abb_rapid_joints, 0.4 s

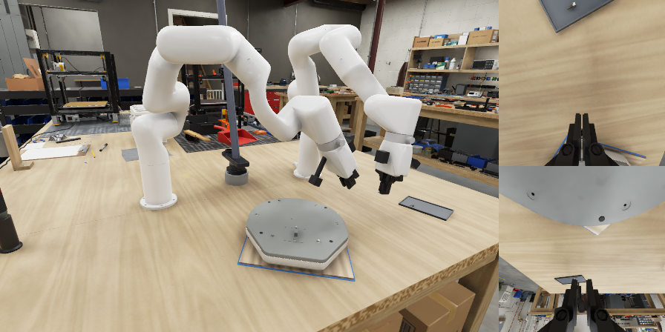R joints 36 23 15 111 39 25 106, 436 177 146, 0 56 -83, -100 0 0, 11. L joints 95 17 -99 142 35 45 51, 454 333 102, 2 -12 -99, 99 -16 4, 2. Camera 978 -419 456, -84 41 -34, 43 90 2
T_ROB_R: MoveAbsJ [36.4,23.3,14.9,110.7,39.0,25.4,106.5], vmax, fine, tool0;
T_ROB_R: g_MoveTo 11.5;
T_ROB_L: MoveAbsJ [95.2,17.2,-98.5,142.1,35.3,45.2,50.7], vmax, fine, tool0;
T_ROB_L: g_MoveTo 1.8;

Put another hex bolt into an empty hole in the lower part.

T_ROB_R: MoveAbsJ [36.7,24.2,14.9,110.1,39.0,24.9,106.5], vmax, fine, tool0;
T_ROB_L: MoveAbsJ [107.0,19.4,-106.1,141.9,47.5,55.0,56.1], vmax, fine, tool0;
T_ROB_L: g_MoveTo 0.4;
